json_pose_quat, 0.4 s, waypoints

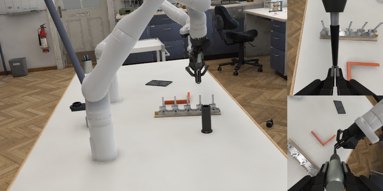R 515 69 263, 7 51 -86, 76 54 38, 32. L 529 181 119, -6 -52 -85, -99 12 -1, 3. Camera 217 -1520 623, 1 95 -31, 99 -4 -10
{"right": {"position": [0.515, 0.069, 0.263], "rotation": [0.081, -0.409, -0.873, -0.253], "gripper": 0.032}, "left": {"position": [0.529, 0.181, 0.119], "rotation": [0.204, 0.636, -0.721, 0.184], "gripper": 0.003}}

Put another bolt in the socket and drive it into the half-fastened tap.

{"right": {"position": [0.516, 0.073, 0.257], "gripper": 0.022}, "left": {"position": [0.530, 0.181, 0.119], "rotation": [0.205, 0.635, -0.721, 0.185], "gripper": 0.000}}
